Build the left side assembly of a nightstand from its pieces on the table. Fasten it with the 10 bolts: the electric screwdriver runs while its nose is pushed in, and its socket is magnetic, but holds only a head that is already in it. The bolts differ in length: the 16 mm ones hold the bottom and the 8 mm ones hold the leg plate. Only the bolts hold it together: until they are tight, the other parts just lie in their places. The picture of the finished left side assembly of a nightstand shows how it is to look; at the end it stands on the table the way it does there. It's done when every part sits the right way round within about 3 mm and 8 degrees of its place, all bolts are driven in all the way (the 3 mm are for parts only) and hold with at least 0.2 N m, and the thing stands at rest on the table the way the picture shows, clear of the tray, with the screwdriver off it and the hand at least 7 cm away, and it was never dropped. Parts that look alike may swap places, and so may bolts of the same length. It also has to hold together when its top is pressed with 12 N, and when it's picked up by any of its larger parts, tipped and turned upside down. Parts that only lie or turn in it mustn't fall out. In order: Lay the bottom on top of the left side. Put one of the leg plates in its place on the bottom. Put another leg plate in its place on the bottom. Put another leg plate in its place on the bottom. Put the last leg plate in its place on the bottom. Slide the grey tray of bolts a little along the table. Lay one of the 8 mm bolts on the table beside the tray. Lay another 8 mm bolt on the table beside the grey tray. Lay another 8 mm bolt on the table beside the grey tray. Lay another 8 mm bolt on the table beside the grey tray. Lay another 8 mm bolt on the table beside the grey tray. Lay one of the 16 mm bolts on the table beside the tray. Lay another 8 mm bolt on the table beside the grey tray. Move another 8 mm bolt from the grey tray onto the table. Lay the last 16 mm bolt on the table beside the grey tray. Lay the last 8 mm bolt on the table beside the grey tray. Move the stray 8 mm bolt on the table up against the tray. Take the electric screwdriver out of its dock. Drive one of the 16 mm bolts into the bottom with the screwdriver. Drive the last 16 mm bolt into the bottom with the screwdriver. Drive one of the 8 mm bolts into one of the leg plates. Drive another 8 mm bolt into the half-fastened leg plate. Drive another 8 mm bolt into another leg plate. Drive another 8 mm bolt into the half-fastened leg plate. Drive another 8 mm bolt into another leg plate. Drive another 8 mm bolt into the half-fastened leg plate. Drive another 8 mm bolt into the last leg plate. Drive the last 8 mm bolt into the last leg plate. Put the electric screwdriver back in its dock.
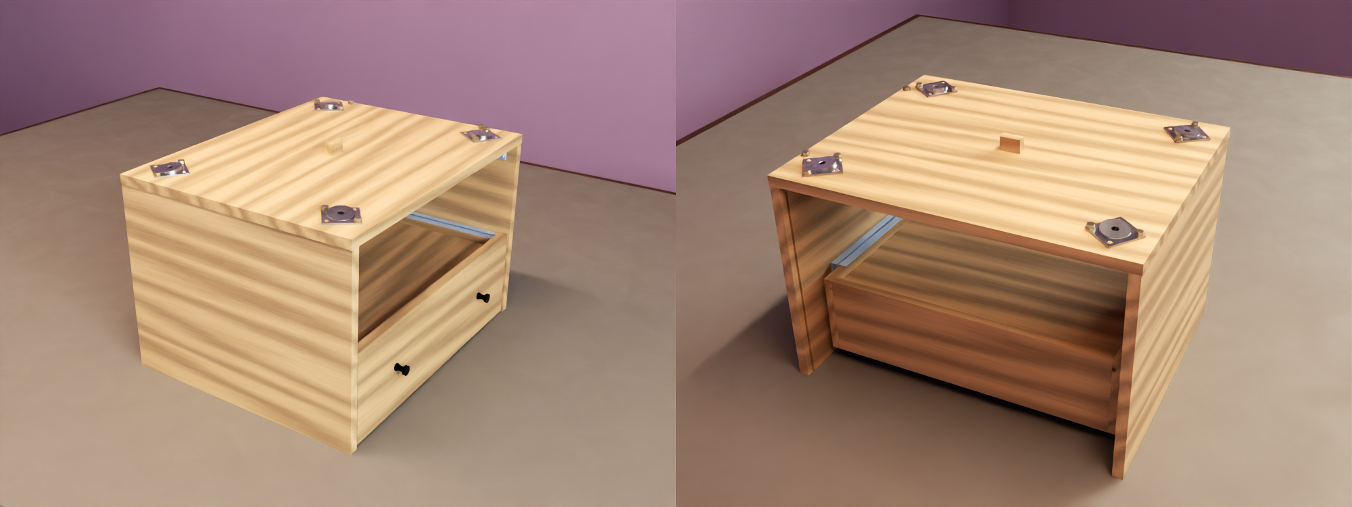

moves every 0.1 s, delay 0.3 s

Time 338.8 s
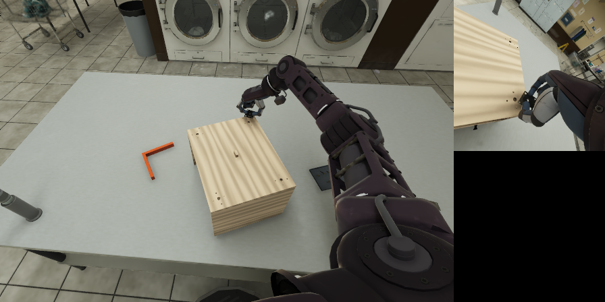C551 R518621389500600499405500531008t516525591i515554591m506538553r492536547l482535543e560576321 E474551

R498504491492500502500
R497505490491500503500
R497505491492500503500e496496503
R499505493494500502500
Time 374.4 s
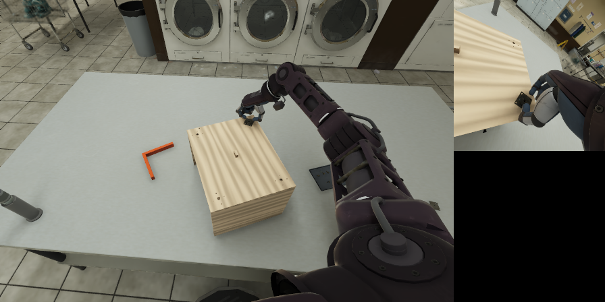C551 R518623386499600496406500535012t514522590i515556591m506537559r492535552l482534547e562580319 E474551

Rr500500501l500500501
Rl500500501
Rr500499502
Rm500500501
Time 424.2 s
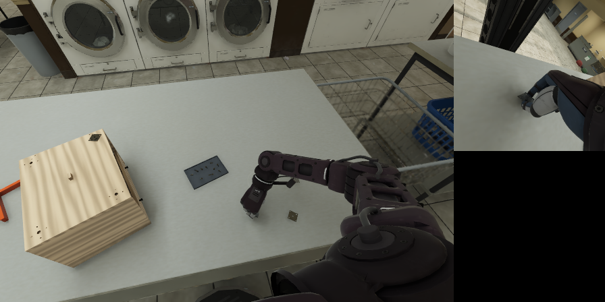C551 R522672323501600500445500417000t513533603i514546603m506538553r492536547l482535543e572593305 E474551

R499500499i500496499
hold
hold
hold
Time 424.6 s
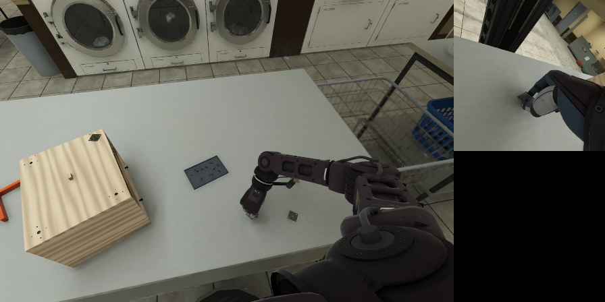C551 R522672322501600500445500417000t513533603i514546603m506538553r492536547l482535543e572593305 E474551

hold
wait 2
R499499499500501499500
R499497499502502498500
R500497500504505496500i501495498
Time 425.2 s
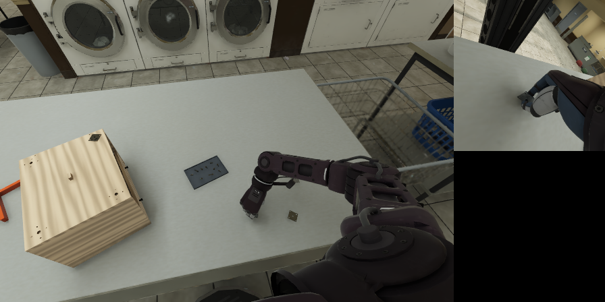C551 R522672322501600500445500417000t513533603i514546604m506538553r492536547l482535543e572593305 E474551

R501498500506508492500
R501500501508511490500
R501500501510512490500
R501500501510512490500
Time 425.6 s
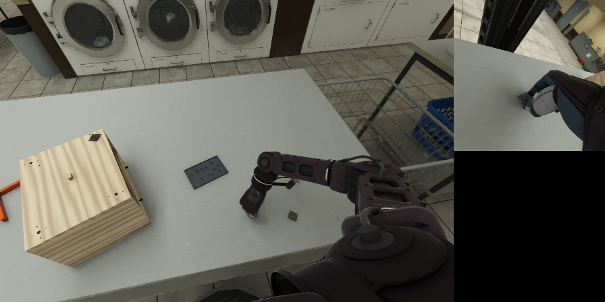C551 R522671322504600502442504419000t513533603i514546604m506538553r492536547l482535543e573592305 E474551

R501500501509512489500
R500500502509512489500
R500500502509513490500t501505499
R500500501510513490500
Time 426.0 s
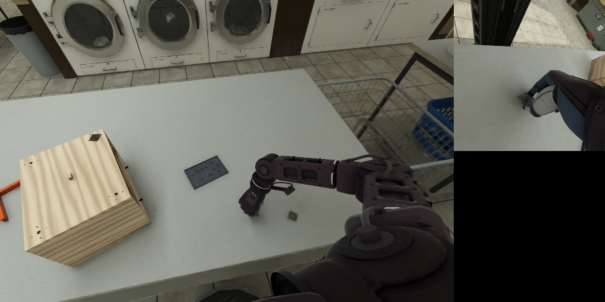C551 R523671323520597513431523431000t513533603i514546604m506538553r492536547l482535543e576590304 E474551

R501501501510512489500
R501501501508510491500
R500502501506508494500
R499502501504505496500
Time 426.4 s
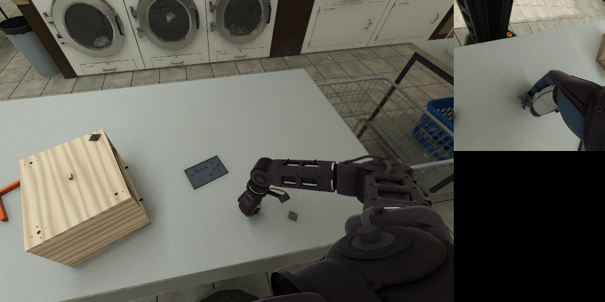C551 R524671324537591521425542449000t513533603i514546604m506538553r492536547l482535543e576590304 E474551

R499501500
hold
hold
hold
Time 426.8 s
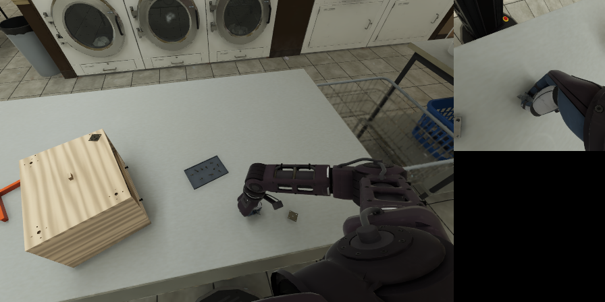C551 R525672325548584524425554462000t514533603i514546604m506538553r492536547l482535543e574592304 E474551

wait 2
R498500499t500502499i500498499
R497501498t500499500i500501500
R494501496t500497500i500503500
R491500495t500501500i500501500
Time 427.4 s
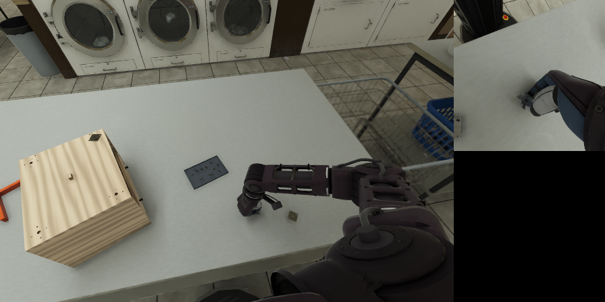C551 R525672325549584524425554463000t514533603i514546604m506538553r492536547l482535543e574592304 E474551

R489498494t500499500i499503501
R489495495t500494500i499508501m500500501r500500501l500500501
R491489495t500488500i499514501m500499504r500498503l500499503
R493483496r500497504
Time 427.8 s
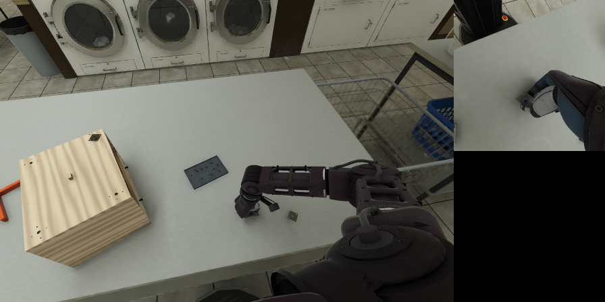C551 R522672324549584524425554463000t513531604i514546603m506538553r492536547l482535543e573593304 E474551

R496485498t499493501m499499506r500499504l500498504
Ri500501501m499500505r500500503l500500503
Ri500500501m500500505r500500504l500499504
hold
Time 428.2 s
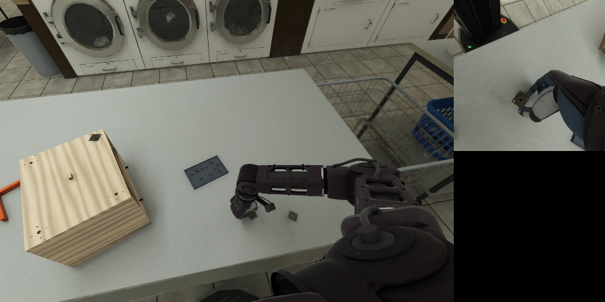C551 R519667322549584524425554463015t513520604i513560605m506537556r492534551l482534546e572593305 E474551

hold
hold
hold
Rt500496501i499506501
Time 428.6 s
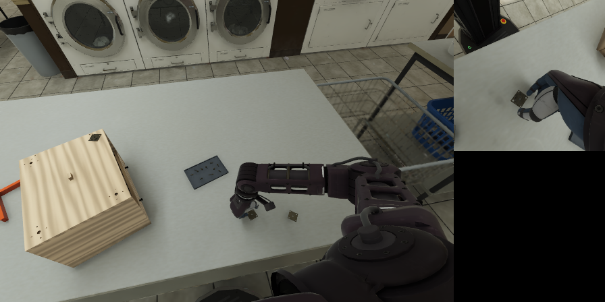C551 R519666322549584524425554463018t512518605i513561606m506536562r492534555l482533550e572592305 E474551

Rt500486501i499516501
Rt500478500i500523499
Rt501477498i501521497
hold
Rt500492498
Ri500503499
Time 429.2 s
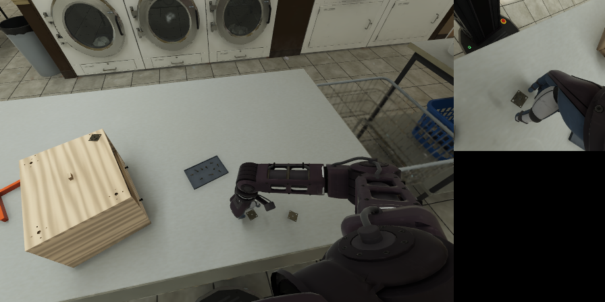C551 R519666322549584524425554463038t512505606i512576607m506536562r492534555l482533550e572592305 E474551

Ri500503499
Ri500503499
Ri500503499
R499500500500505501500t500508501i499493499
R500500501502516506500t500511497i500484490
R501500501504525510500t500512494i500484488
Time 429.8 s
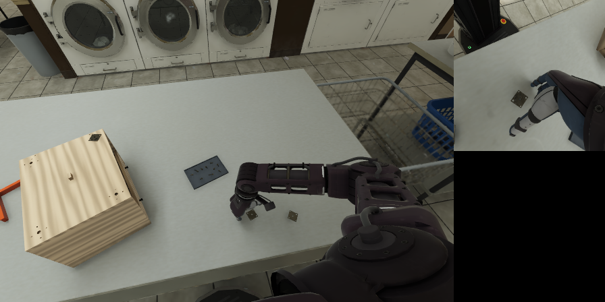C551 R519666322549584524425554463060t513489603i513588604m506536562r492534555l482533550e572592305 E474551

R502500501504528511500t500512488i501489489
R502501501504528511500t500512489i501490495
R502501501504528511500t501512493i501490499
R502501501504528511500t501510497i501495500
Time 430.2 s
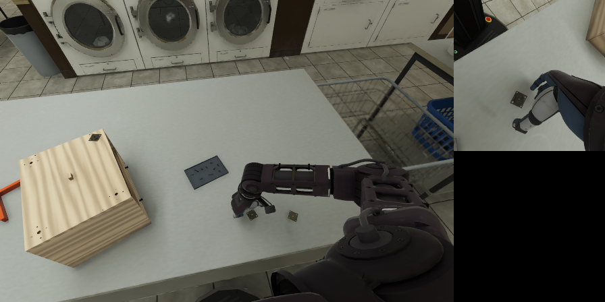C551 R519666322546587516415549481040t513501601i513572596m506536562r492534555l482533550e576592303 E474551

R502501500504528511500t501506499i501495500
R503501500504528511500t500502500i500496500
R502501500504528512500
R502501501504528512500t500501500
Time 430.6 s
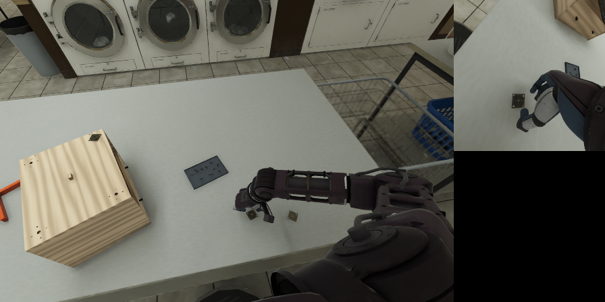C551 R519667322536593504408534520021t514515591i514561592m506536562r492534555l482533550e582591297 E474551

R502501500504528511500t500504500
R502501500504529511500
R502501500504529511500t500503499i500496499m500500499
R502503499504525510500t500506498i501492497m500500498r500500498l501500498e501514474
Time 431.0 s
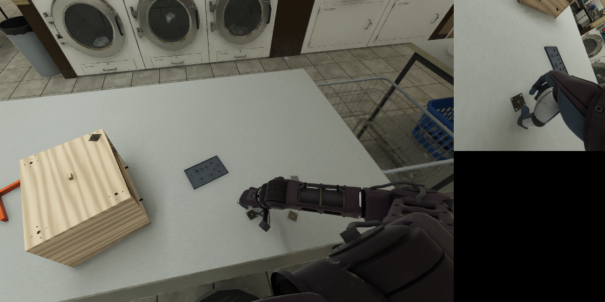C551 R520667323520598498420517557016t514518591i514557592m506536562r492534555l482533550e587592289 E474551

R501508499503518507500t500501500i500501500m499500500r500500501l501500500
R500509499502511504500r500500501
Rl500500501
Rm500500501
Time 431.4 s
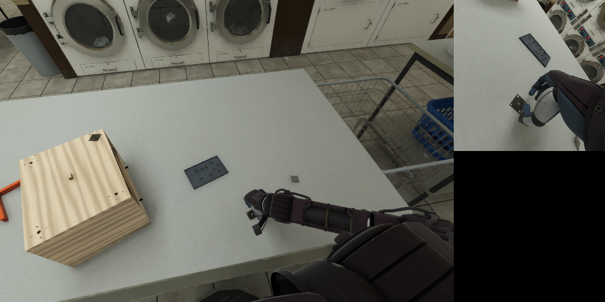C551 R520668323503600498447503585009t514523590i515553591m506536561r492534555l482533550e588597278 E474551

hold
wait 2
R499500500
hold
hold
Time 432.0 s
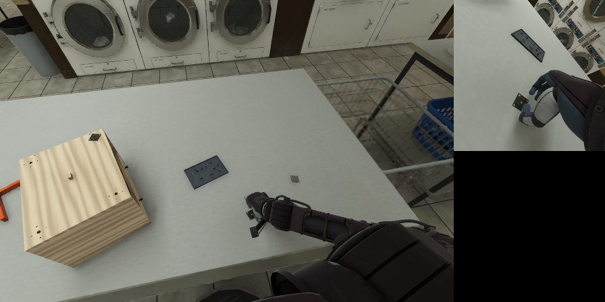C551 R520670323499600500455500589011t514522591i514557592m505536562r492534556l482533550e587600274 E474551

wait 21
R499501499
R499504499500498500500
R498505498500497500500
R498505498500497500500
R499505498500497500500
R499506499
R499505500
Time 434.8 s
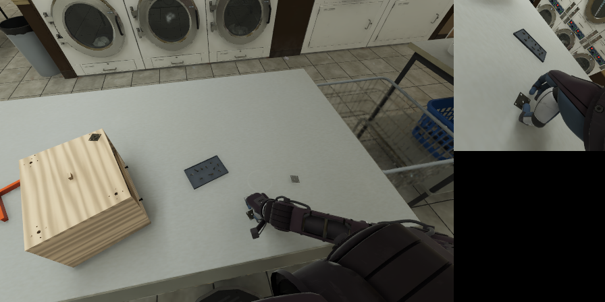C551 R520671323499600500453500588011t514522591i514557592m505536562r492534556l482533550e587601274 E474551

R498504500
R499503500
R499502499
R499502499
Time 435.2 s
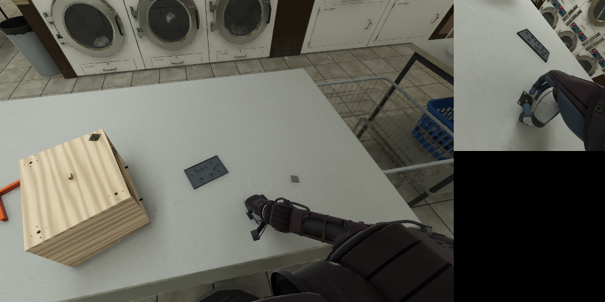C551 R520674322499600500451500587011t514522591i514557592m505536562r492534556l482533550e587601274 E474551

R499502500
R499502500
R499502500
R499500500
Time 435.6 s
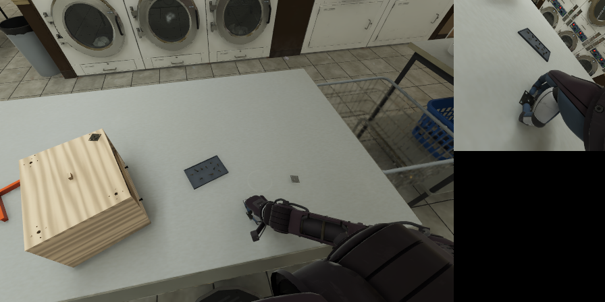C551 R520675322499600500451500587011t514522591i514557592m505536562r492534556l482533550e586602274 E474551

Rt501499500
hold
hold
hold
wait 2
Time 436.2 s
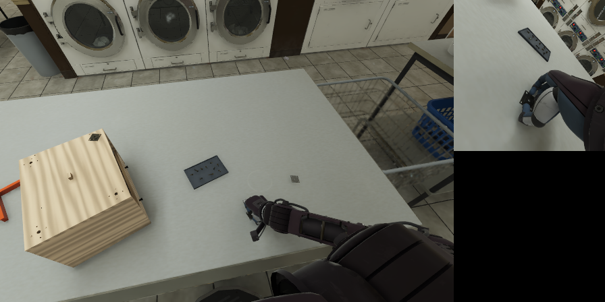C551 R520675322499600500451500587012t515522590i514557591m505536562r492534556l482533550e586602274 E474551

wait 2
R499501499i499501501
R499502499t500501500i500500501
R499503500t500504499i501497499m500500499r500500499l500500499
Rt500508498i501493498m500500497r500500497l500500498
Rt501510496i502491496
R500502499t501509497i501492497m500500497r500500498l501500498
Rm500500497r500500498l501500498
Ri501491497r500500498
R500503500m500500497r500500498l500500498
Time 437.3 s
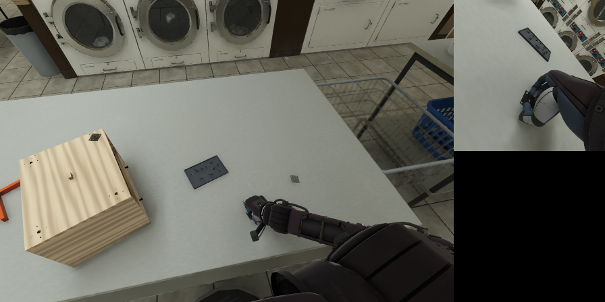C551 R519675323499600500451499587008t514524590i515555590m505536560r492534553l482533548e586602274 E474551

Rr500500498l500500498
Rm500500497r500500498
Rr500500498l500501498
Rm500501498r500501498
R500503499
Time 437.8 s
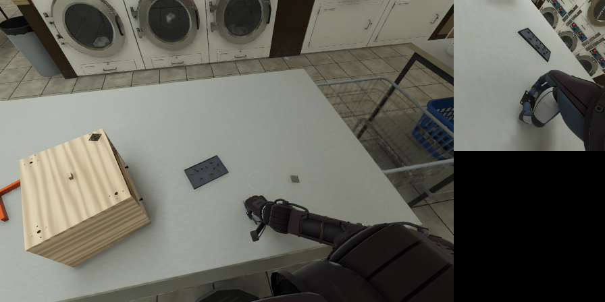C551 R519675323499600500451499587008t514525590i515555591m505536555r492534550l483533545e586602274 E474551

Rl500501499
Rr500501499
hold
Rl500501500
Rr499501499
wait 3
Re492514478
hold
R500500499
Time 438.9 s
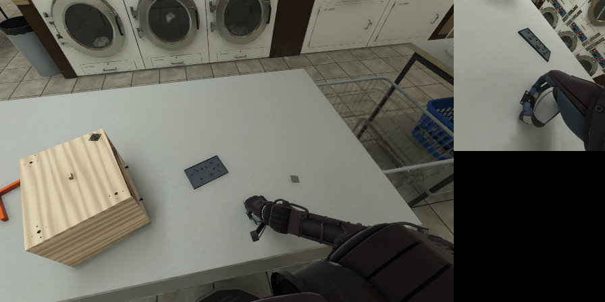C551 R519675323499600500451499587008t514525590i515555591m505537553r491536547l482535543e586602274 E474551

R500497499
R499493500500500499500t501510496i502490496
R499490500
R499492500t501511496
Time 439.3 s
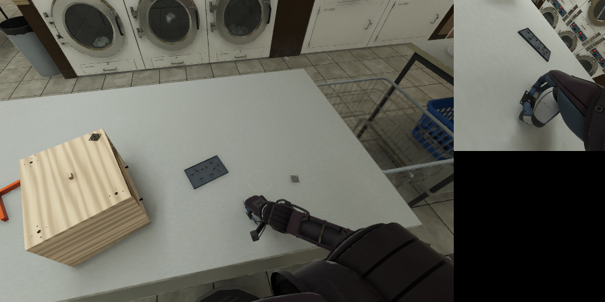C551 R520675323499600500451500587008t515525590i515554591m505537553r491536547l482535543e584605269 E474551

hold
hold
hold
hold
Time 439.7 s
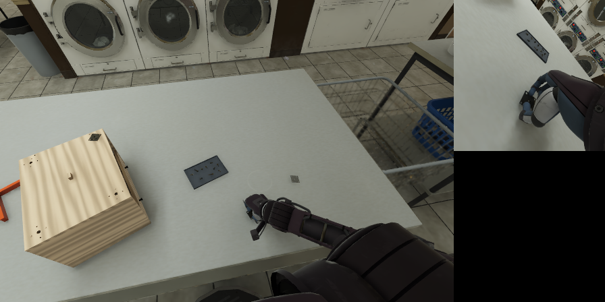C551 R519672322500600500451500587008t515524591i515554591m505537553r491536547l482535543e585604269 E474551

hold
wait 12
Rt500511494
hold
hold
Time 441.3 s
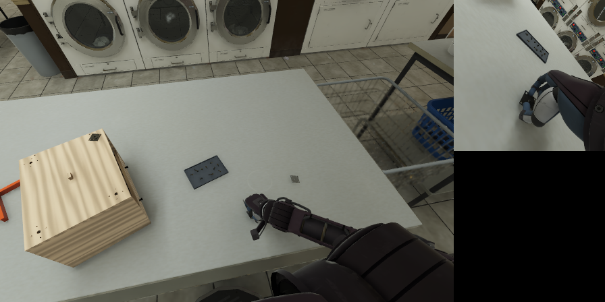C551 R520672322500600500451500587008t515525591i515554591m505537553r491536547l482535543e585604269 E474551

Rt501511495
hold
hold
hold
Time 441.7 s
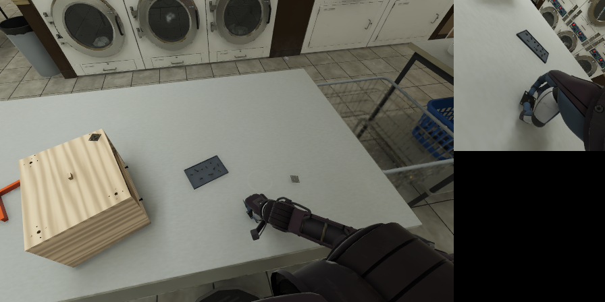C551 R520672322500600500451500587008t514525591i515554592m505537553r491536547l482535543e585604269 E474551

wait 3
R499498500
R499487500
R499475499
R499479499
R499491499
hold
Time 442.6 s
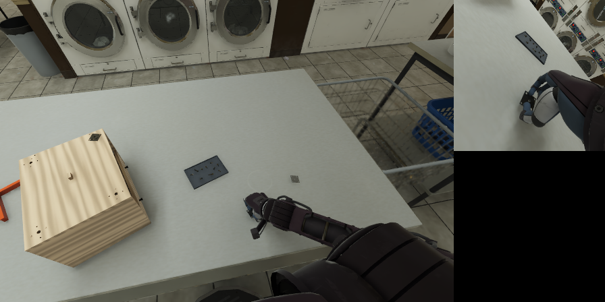C551 R520668322500600500451500587008t514525591i515554592m505537553r491536547l482535543e586603269 E474551

Rt502511495
hold
hold
B501502500
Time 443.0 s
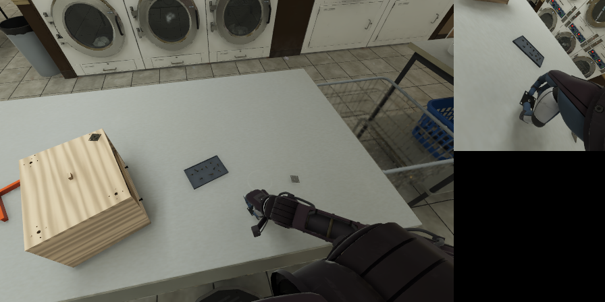C551 R519664322500600500451500587008t514525591i515554592m505537553r491536547l482535543e588601270 E474551

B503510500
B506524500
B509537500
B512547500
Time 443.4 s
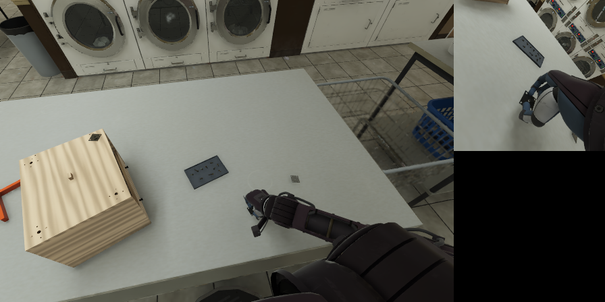C551 R519664322499600500451500587008t515525591i515554592m505537553r491536547l482535543e588601270 E474551

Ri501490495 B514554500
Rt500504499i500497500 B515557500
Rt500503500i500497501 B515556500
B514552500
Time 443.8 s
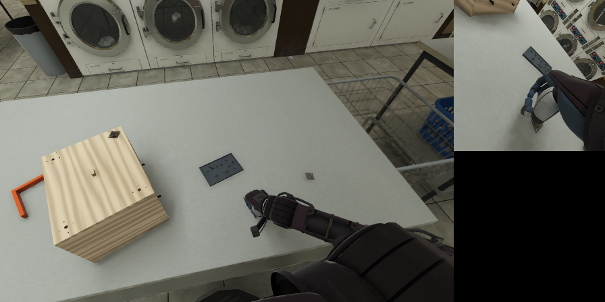C551 R519664322500600500451500587000t516534587i517546587m505537553r491536547l482535543e590602271 E474551

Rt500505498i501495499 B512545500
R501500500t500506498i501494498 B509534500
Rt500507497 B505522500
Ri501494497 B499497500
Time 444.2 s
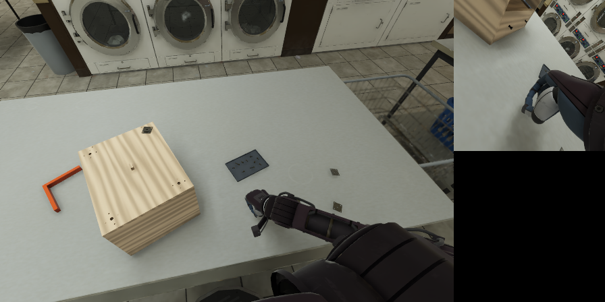C551 R520664322500600500451500587000t516535588i516544589m505537553r491536547l482535543e591601271 E474551

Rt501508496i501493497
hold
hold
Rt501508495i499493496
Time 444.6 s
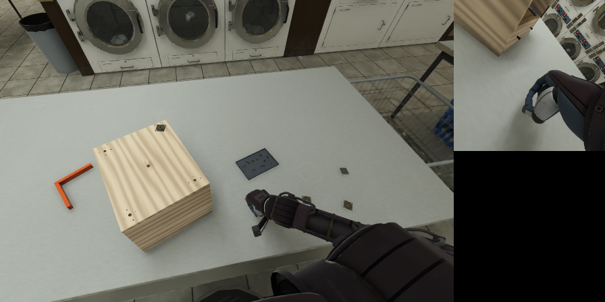C551 R521664323500600500451500587000t515535589i517544590m505537553r491536547l482535543e590601271 E474551

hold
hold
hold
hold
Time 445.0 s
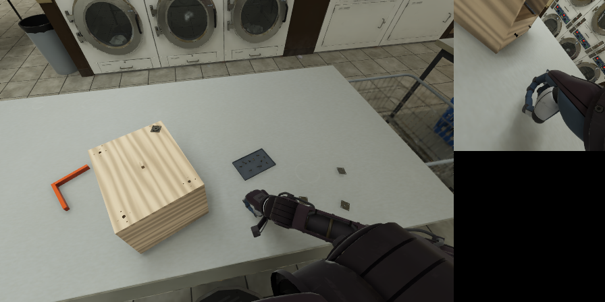C551 R520664322500600500451500587000t515536589i518543590m505537553r491536547l482535543e589601270 E474551

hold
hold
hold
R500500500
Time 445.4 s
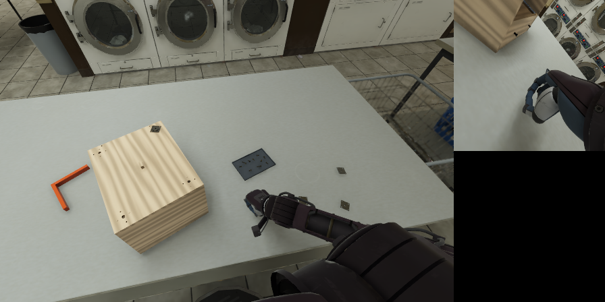C551 R520664322500600500451500587000t515536589i517543590m505537553r491536547l482535543e588601270 E474551

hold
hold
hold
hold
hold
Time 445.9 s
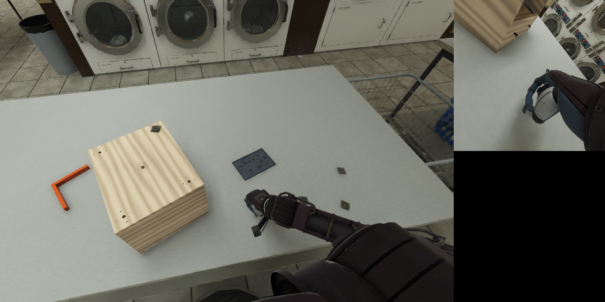C551 R520664322500600500451500587000t515536589i517543590m505537553r491536547l482535543e588601270 E474551

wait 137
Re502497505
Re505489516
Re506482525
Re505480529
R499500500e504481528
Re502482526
